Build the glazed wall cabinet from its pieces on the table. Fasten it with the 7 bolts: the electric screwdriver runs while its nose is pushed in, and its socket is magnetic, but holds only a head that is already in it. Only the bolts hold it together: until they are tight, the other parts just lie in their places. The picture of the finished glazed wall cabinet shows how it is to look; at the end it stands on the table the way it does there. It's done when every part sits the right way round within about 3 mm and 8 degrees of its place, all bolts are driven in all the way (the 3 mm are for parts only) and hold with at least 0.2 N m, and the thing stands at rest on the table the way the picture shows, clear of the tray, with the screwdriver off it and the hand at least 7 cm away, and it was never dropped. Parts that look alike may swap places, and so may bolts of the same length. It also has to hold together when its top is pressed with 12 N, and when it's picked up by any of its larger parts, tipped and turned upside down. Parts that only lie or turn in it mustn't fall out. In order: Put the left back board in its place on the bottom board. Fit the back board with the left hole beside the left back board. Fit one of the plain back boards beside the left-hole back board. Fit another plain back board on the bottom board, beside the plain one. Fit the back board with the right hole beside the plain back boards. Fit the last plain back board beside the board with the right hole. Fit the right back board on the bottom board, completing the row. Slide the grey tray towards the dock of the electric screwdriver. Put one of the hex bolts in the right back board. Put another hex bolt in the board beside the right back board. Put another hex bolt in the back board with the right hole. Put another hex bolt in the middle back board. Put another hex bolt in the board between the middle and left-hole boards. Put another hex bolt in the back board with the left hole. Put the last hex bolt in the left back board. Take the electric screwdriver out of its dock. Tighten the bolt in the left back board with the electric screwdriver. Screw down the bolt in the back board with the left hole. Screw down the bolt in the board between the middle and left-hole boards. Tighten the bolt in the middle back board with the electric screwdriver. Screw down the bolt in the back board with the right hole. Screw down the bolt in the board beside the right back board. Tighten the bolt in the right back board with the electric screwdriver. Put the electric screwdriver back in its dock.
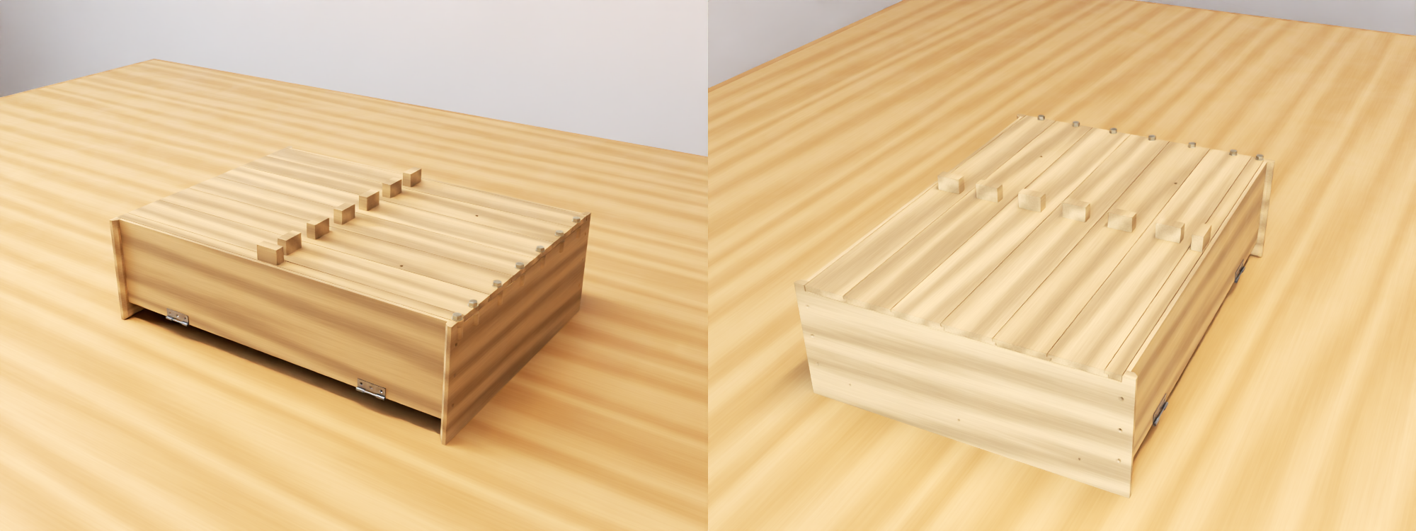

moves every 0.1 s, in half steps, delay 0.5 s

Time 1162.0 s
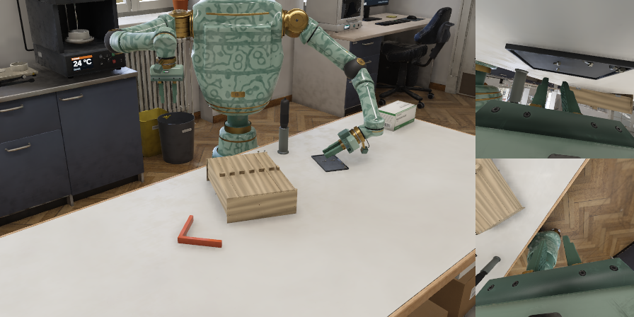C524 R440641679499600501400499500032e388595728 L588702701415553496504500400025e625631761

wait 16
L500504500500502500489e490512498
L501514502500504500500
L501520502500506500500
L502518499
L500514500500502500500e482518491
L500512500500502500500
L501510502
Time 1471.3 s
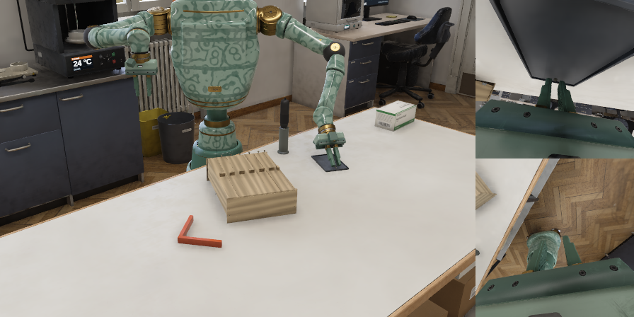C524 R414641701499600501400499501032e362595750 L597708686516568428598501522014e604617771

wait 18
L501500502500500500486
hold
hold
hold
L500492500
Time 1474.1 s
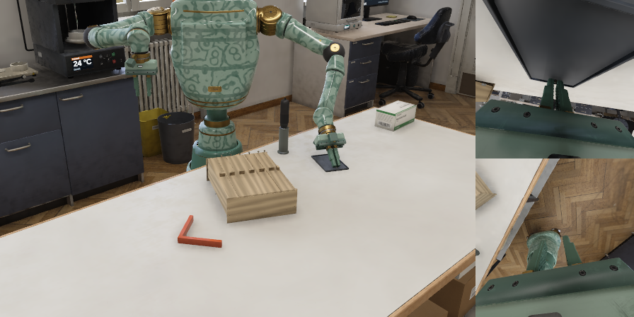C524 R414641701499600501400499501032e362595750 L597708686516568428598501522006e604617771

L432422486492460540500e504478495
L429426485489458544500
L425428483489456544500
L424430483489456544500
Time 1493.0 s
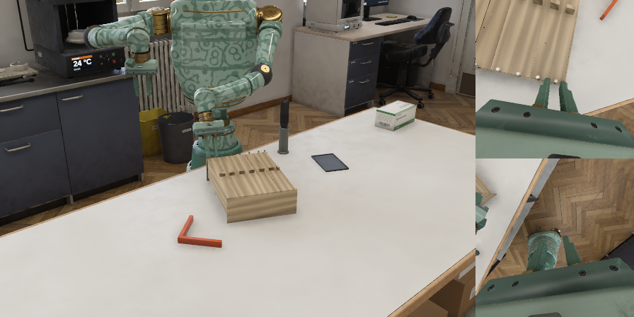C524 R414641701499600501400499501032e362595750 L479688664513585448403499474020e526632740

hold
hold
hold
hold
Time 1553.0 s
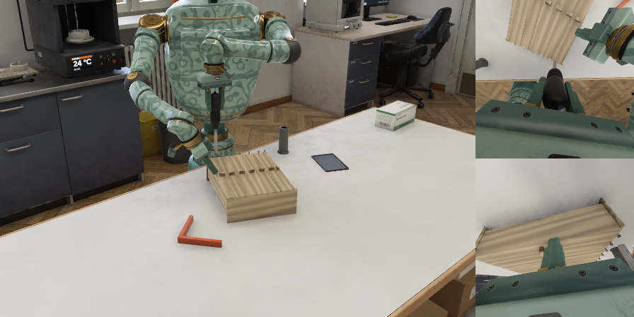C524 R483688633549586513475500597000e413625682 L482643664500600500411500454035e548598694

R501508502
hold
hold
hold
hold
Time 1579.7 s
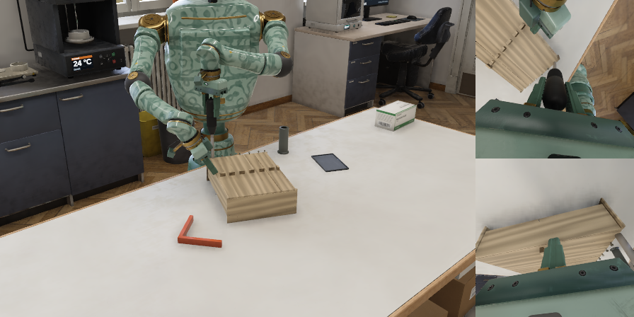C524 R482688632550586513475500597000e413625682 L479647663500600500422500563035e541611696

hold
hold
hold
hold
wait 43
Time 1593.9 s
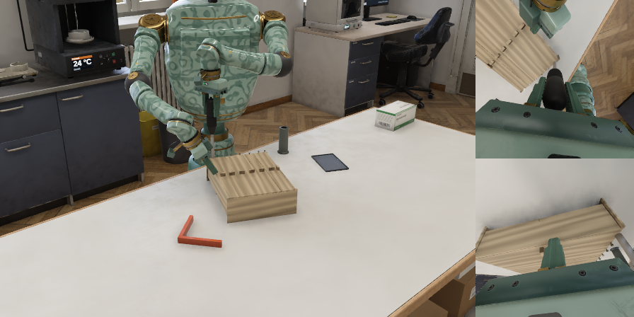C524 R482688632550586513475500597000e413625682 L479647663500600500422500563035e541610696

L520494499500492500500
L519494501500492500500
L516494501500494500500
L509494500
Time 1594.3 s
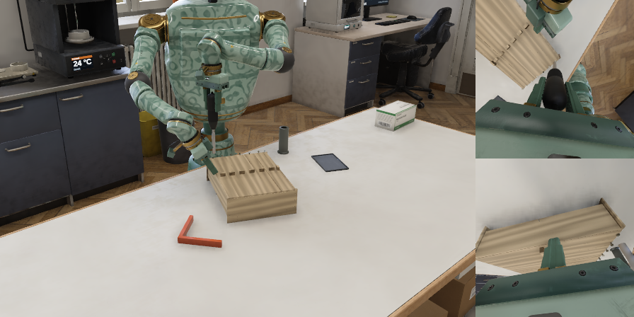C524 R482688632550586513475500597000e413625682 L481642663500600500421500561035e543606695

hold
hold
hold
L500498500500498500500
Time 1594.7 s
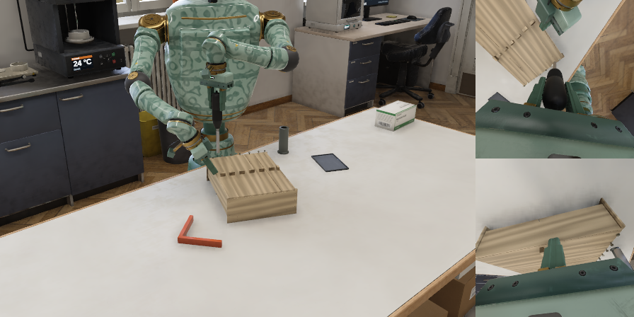C524 R482688632550586513475500597000e413625682 L485641663500600500417500556035e547605695

hold
L500498500500500500500
hold
hold
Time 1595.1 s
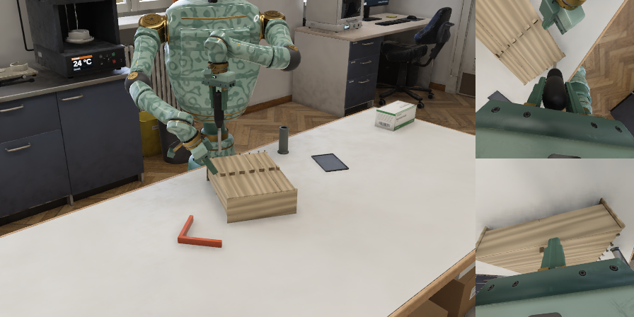C524 R482688632550586513475500597000e413625682 L485641663500600500417500555035e548605695

hold
hold
hold
hold
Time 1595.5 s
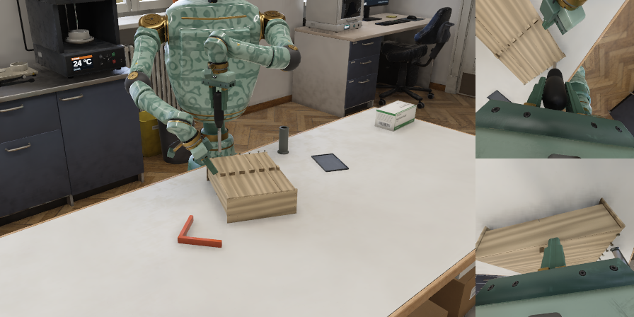C524 R482688632550586513475500597000e413625682 L485641663500600500416500555035e548605695

hold
hold
hold
hold
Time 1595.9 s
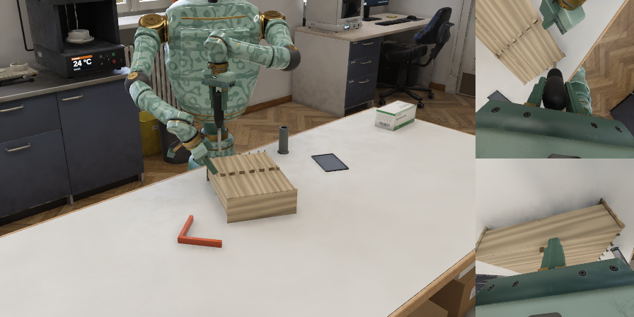C524 R482688632550586513475500597000e413625682 L485641663500600500417500555035e548605695

hold
hold
hold
hold
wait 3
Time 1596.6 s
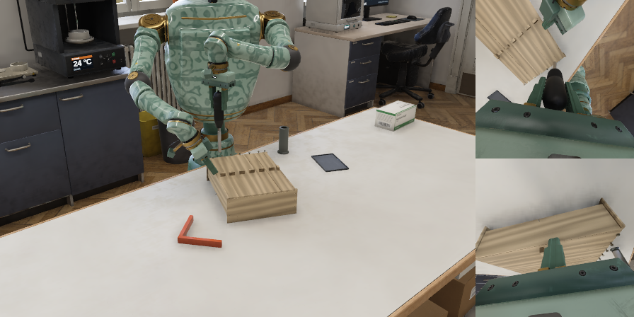C524 R482688632550586513475500597000e413625682 L485641663500600500417500555035e548605695

hold
hold
hold
hold
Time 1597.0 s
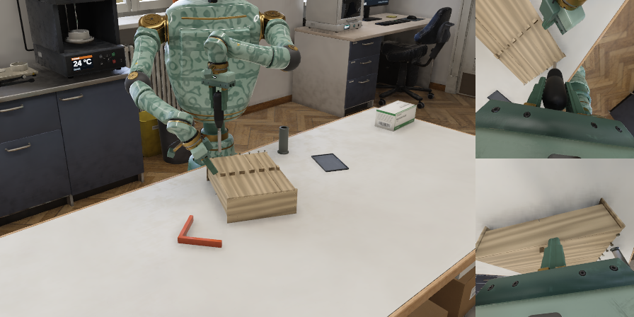C524 R482688632550586513475500597000e413625682 L485641663500600500417500555035e548605695

hold
hold
hold
hold
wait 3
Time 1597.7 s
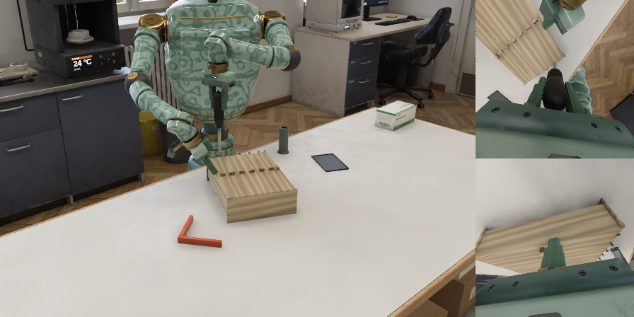C524 R482688632550586513475500597000e413625682 L485641663500600500417500555035e548605695

hold
hold
hold
hold
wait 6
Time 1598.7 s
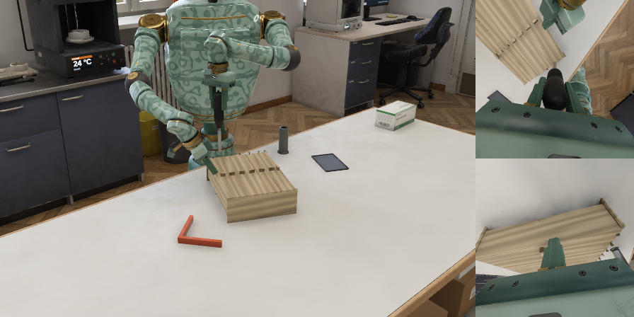C524 R482688632550586513475500597000e413625682 L485641663500600500417500555035e548605695

hold
hold
hold
hold
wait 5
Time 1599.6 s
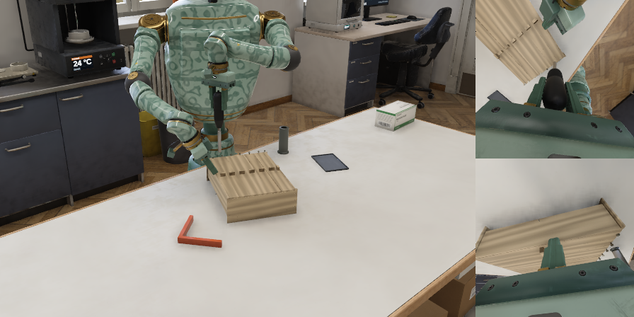C524 R482688632550586513475500597000e413625682 L485641663500600500417500555035e548605695

hold
hold
hold
hold
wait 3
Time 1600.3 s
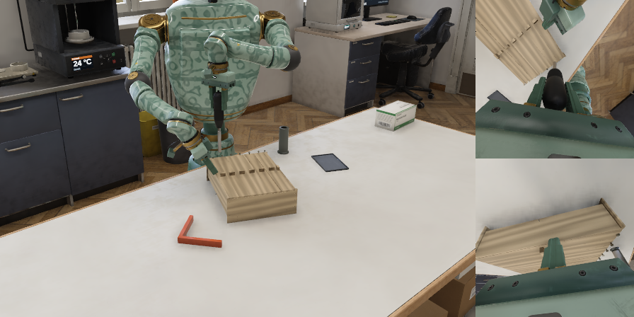C524 R482688632550586513475500597000e413625682 L485641663500600500417500555035e548605695

hold
hold
hold
hold
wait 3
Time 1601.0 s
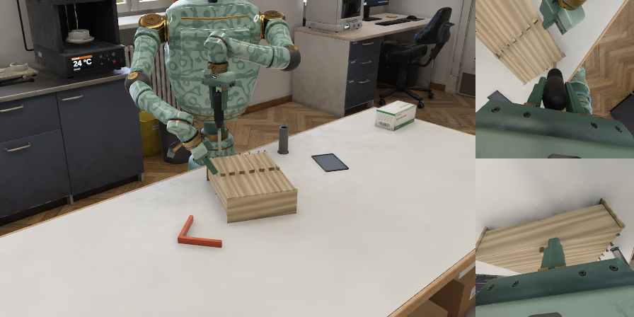C524 R482688632550586513475500597000e413625682 L485641663500600500417500555035e548605695

hold
hold
hold
hold
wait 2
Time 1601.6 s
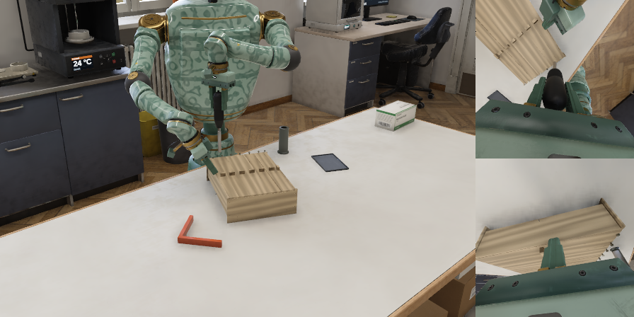C524 R482688632550586513475500597000e413625682 L485641663500600500417500555035e548605695

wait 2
L503498501
L505500504500496500500e503508501
L506504508500492500500
L506506508500492500500
L506506508500492500500
L505506506500492500500
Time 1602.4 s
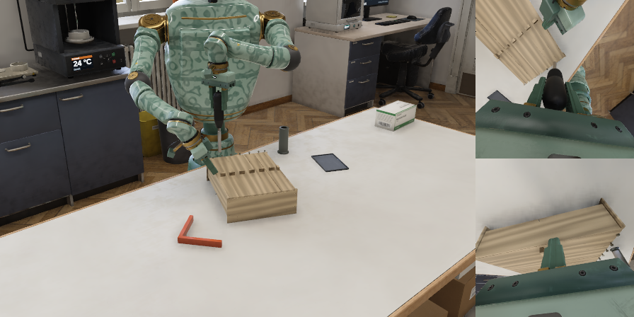C524 R482688632550586513475500597000e413625682 L486641663500600500417500555035e548605695

L506506503500490500500
L504508503502490499500
L500508500500492500500
L499506498500496500500
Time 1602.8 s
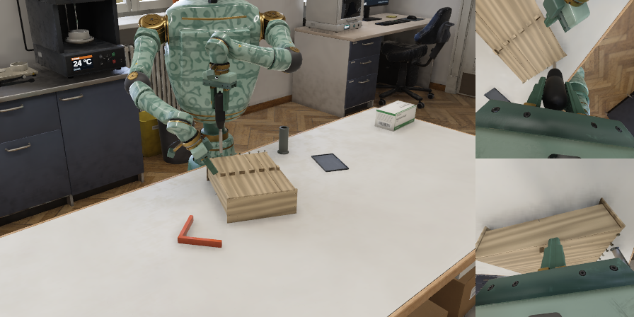C524 R482688632550586513475500597000e413625682 L487642664500600500414500551035e549607696

L500502500500498500500
hold
hold
L501498502500492500500
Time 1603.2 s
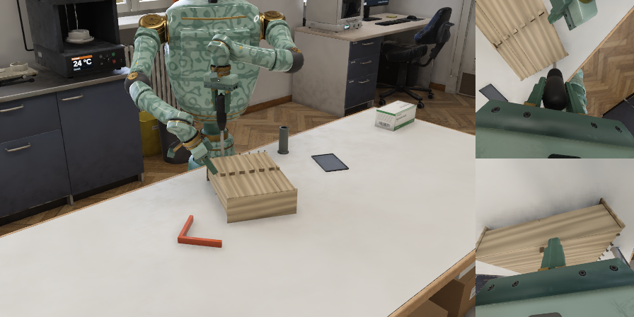C524 R482688632550586513475500597000e413625682 L488645665500600500411500545035e550607696

L501498502500486500500
L500498500500482500500
L499498498500484500500
L499500498500498500500
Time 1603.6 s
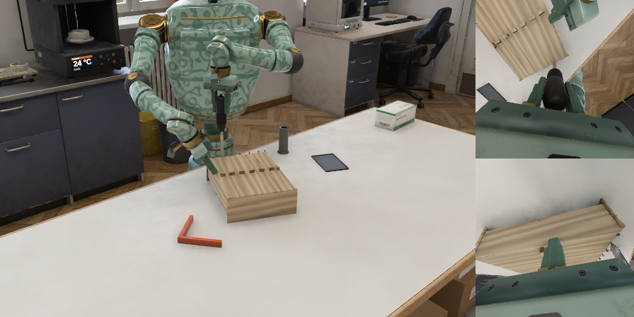C524 R482688632550586513475500597000e413625682 L487645665500600500410500543035e550608696

L499500498500514500500
L502500499500522500500
L502500499500526500500
L502500499500526500500e496516505
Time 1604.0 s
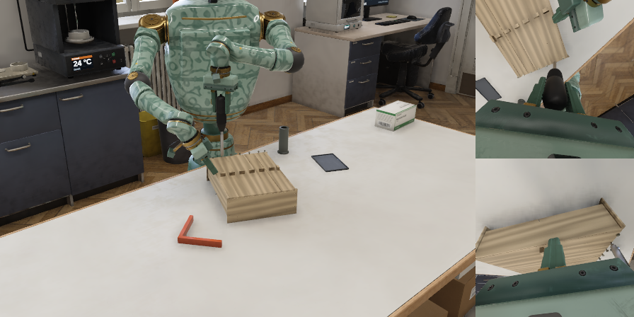C524 R482688632550586513475500597000e413625682 L487645665500600500406500533035e551606696

L502500499500522500500
L503500501500508500500
L501500502500492500500
L501500502500480500500
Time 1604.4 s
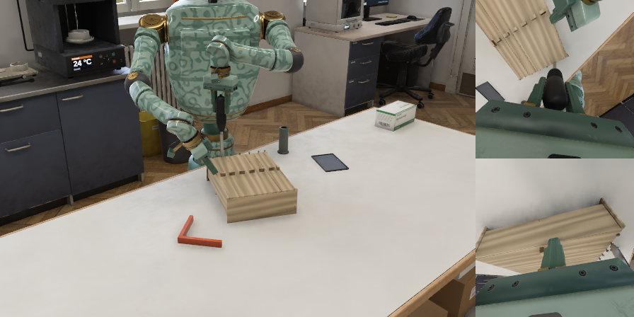C524 R482688632550586513475500597000e413625682 L487645665500600500410500543035e550607696

L500502500500474500500
L499502498500474500500
L499502498500478500500
L500502500500496500500
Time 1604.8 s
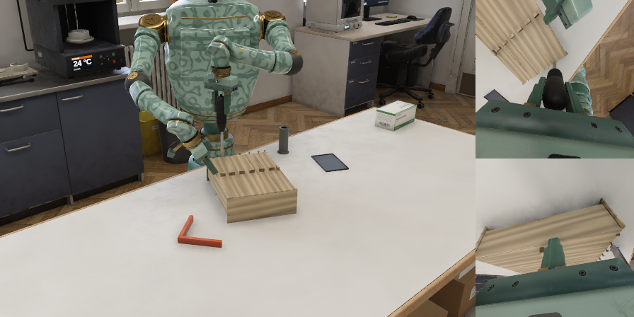C524 R482688632550586513475500597000e413625682 L488645665500600500415500553035e550609697

L500502500500518500500
L499502503500532500500
L497500504500532500500
L496500502500510500500e494510501
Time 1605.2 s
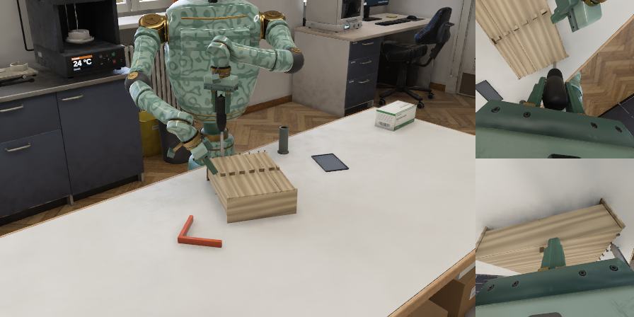C524 R482688632550586513475500597000e413625682 L487645665500600500406500535035e551607696

L496502497500486500500
L498500496500482500500
L503500496
L505498497
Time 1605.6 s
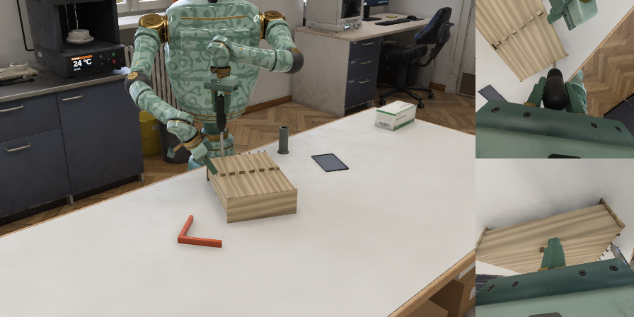C524 R482688632550586513475500597000e413625682 L487645665500600499412500548035e551608696

hold
L503498501
L502498504
hold
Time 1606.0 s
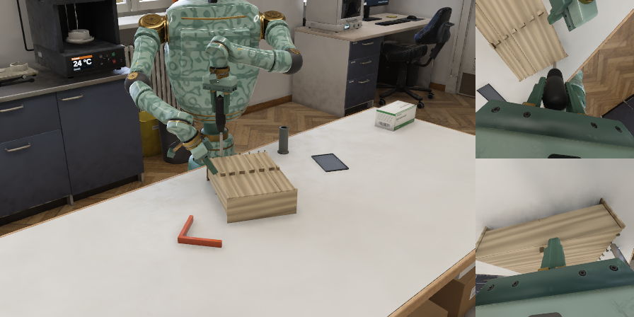C524 R482688632550586513475500597000e413625682 L487646665501600500410501543035e550608696

L499498503
L496498502
hold
L497498499
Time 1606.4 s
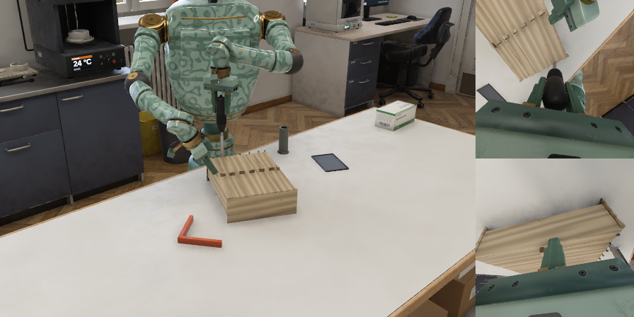C524 R482688632550586513475500597000e413625682 L488646665500600499410501543035e550608696

L500498496
L503498496
L504498498
hold
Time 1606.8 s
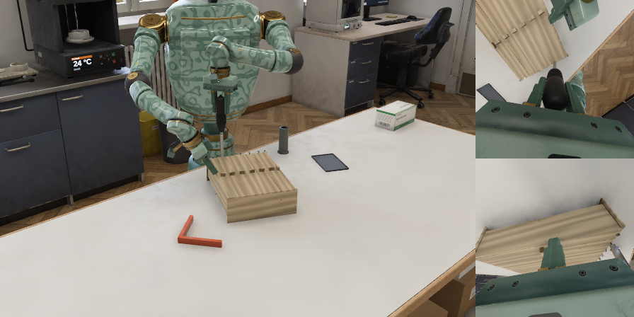C524 R482688632550586513475500597000e413625682 L487646665501600499410501544035e550608696

L503498501500500500500
L501500502
hold
L498500501
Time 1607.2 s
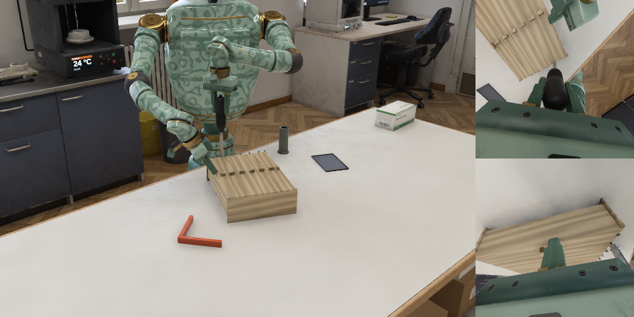C524 R482688632550586513475500597000e413625682 L487646665500600500410500544035e550608696

hold
hold
hold
hold
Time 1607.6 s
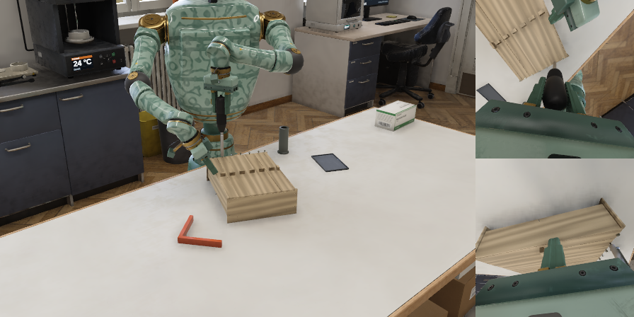C524 R482688632550586513475500597000e413625682 L487646665500600499410501543035e550608696

hold
hold
hold
hold
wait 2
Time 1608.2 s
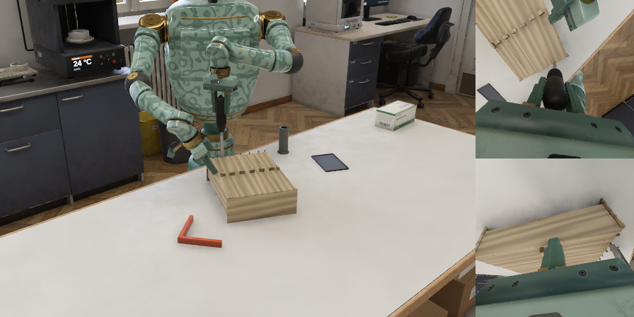C524 R482688632550586513475500597000e413625682 L487646665501600499410501544035e550608696

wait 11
L497498504
L497496506
L495496503
L496496497
L500498496
